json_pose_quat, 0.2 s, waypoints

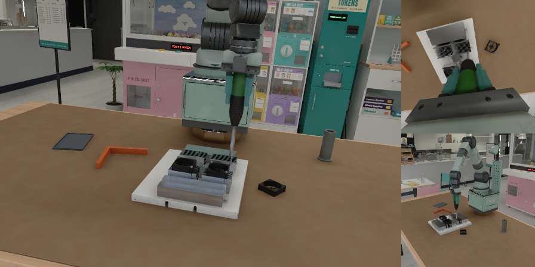R 376 94 238, 0 0 -100, 4 100 0, 37. Camera 1210 152 428, -93 -17 -33, -20 98 7
{"arm": {"position": [0.376, 0.094, 0.238], "rotation": [0.000, 0.019, 1.000, -0.002], "gripper": 0.037}}

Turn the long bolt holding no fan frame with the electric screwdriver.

{"arm": {"position": [0.376, 0.094, 0.240], "rotation": [0.000, 0.270, 0.963, -0.002], "gripper": 0.000}}
